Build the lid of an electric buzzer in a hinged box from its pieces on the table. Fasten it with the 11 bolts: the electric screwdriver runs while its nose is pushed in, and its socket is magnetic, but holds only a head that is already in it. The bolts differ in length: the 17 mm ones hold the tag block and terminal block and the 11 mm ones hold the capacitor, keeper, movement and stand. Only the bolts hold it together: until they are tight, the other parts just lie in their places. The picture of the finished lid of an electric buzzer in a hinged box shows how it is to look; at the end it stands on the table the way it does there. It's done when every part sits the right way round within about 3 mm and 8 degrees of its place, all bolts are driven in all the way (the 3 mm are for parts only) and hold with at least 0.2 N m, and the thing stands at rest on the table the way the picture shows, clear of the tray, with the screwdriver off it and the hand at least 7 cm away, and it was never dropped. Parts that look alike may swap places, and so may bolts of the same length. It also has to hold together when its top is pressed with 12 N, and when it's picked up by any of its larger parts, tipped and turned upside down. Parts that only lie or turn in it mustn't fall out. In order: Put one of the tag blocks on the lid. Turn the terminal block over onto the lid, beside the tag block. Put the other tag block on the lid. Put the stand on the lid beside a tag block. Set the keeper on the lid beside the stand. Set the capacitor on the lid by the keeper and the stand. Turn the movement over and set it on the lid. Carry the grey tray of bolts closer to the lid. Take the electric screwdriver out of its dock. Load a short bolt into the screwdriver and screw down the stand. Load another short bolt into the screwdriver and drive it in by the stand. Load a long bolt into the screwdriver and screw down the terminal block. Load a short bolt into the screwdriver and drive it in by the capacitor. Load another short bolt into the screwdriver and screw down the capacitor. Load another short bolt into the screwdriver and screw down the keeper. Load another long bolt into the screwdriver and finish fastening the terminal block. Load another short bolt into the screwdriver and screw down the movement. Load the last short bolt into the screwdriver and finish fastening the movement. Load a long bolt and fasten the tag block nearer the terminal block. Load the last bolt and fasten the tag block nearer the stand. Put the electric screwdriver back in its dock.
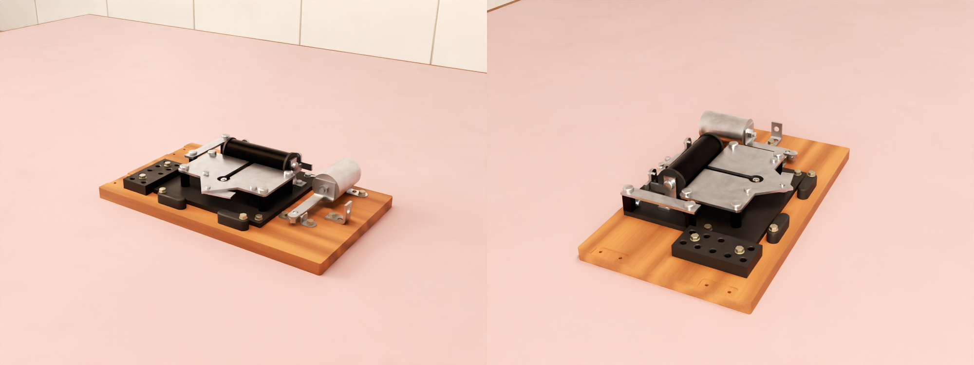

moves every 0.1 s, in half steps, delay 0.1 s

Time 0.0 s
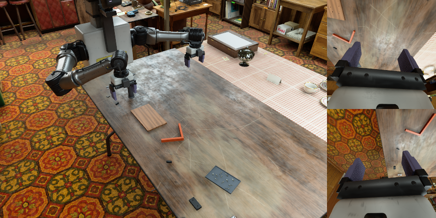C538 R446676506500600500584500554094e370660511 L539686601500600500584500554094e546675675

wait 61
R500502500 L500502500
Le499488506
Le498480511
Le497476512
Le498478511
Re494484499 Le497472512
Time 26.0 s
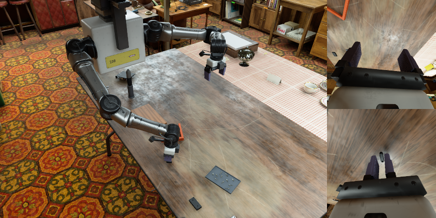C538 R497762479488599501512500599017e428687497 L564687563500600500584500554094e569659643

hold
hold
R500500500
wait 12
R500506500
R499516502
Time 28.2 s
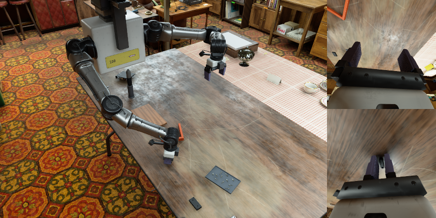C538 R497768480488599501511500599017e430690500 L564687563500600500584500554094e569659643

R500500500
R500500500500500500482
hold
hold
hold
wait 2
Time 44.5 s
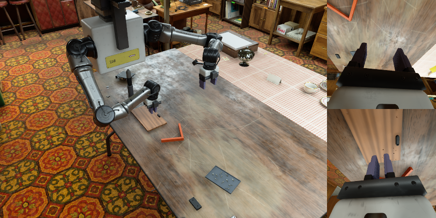C538 R472748561497600506585500553015e415709507 L552696551500600500584500554063e569665632

R437482411498500499500e417466437 L430556431
R437482411498500499500 L430556431
R440482411498500499500 L430556431
R442482412498500499500 L431554433
R442482412 L431554433
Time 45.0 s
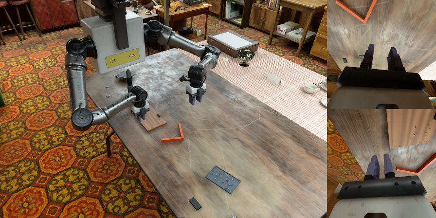C538 R456743538498600504584499553015e393701491 L534711533500600500584500554036e564677611

R442482412497500501500 L430554431
R441484414496500500500e412450471 L432554432e457530426
R442482412 L431554433
R440482411498500499500 L432554434
R441484414498500499500 L431556433
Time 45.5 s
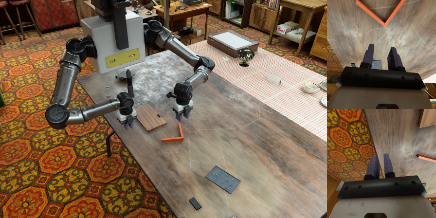C538 R441738515499600502584500554015e369689483 L516725515500600500584500554036e553686591

R441484414 L432556434
R439484413498500499500 L431554433
R439482413497500498500 L431554433
R445484418 L429554432
R459486434 L431556433e423510438
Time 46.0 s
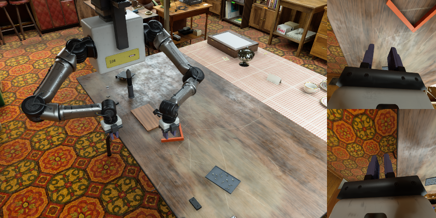C538 R425734492500600500584500554015e347677483 L498740498500600501584500554036e536693573

R471492456 L437550439
R487496480e487484502 L454540453
L469528467
L487514483
R500502500
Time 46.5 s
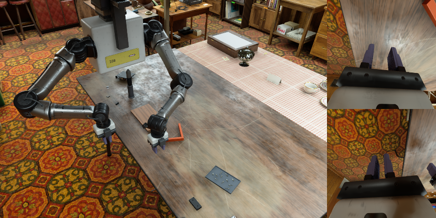C538 R420732484500600500584500554015e340671484 L485750485500600500584500554036e518695560

hold
hold
hold
B503500500
B511500500
B523500500
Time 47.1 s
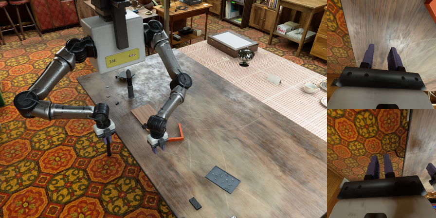C538 R420732484500600500584500554015e340671484 L485751485500600500584500554036e517695560

B535500500
B546500500
B555500500
B562500500
B566500500
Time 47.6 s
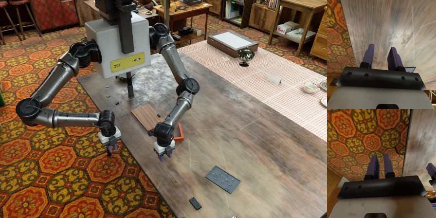C538 R430732468500600500584500554015e350671468 L495751469500600500584500554036e528695544

B568500500
B567500500
B564500500
B558500500
B550501500
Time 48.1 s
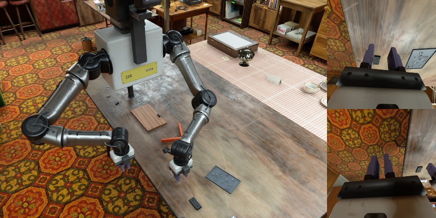C538 R449732438500600500584500554015e369671439 L514750439500600500584500554036e546695514

B541501500
B531500500
B519499500
hold
hold
